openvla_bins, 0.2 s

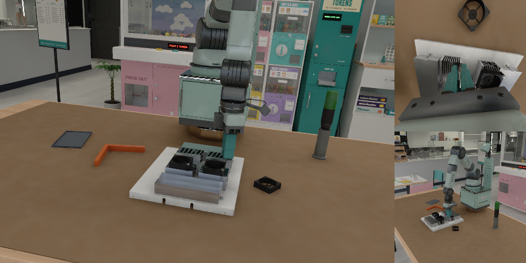R 86 60 898, -6 94 33, 12 33 -94, 10. Camera 428, 7 -94 -33

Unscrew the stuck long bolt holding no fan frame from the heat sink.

128 128 128 128 128 128 0
